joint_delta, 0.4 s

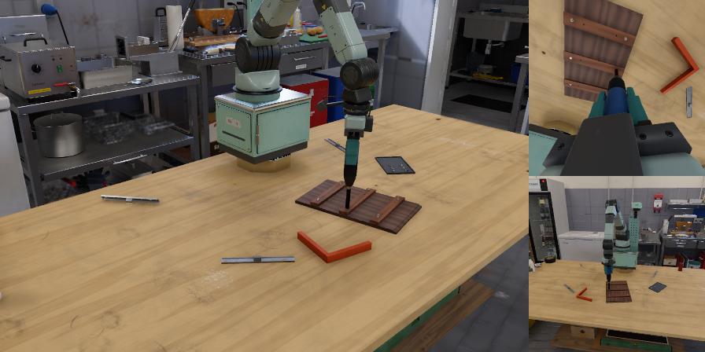R joints 14 37 10 110 -11 35 -37, 447 -83 173, -3 0 -100, 64 -77 -1, 36. Camera 1220 -1065 647, -69 60 -40, 66 75 0

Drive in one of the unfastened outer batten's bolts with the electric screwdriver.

R464555488387495635516490
